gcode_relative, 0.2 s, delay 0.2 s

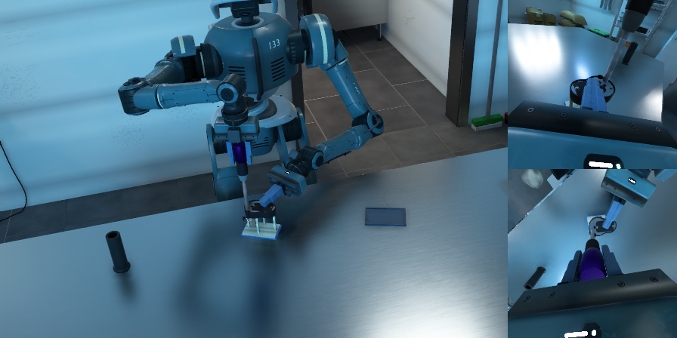R 488 -122 244, 1 0 -100, 34 94 0, 35. L 492 -72 95, 56 -80 -19, -82 -57 0, 0. Base. Camera 1921 -257 1130, -84 10 -54, 18 98 -10

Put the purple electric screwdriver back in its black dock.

T1 G91 G1 X1.0 Y-0.4 Z21.1 A0.0 B0.0 C0.0 S0.0
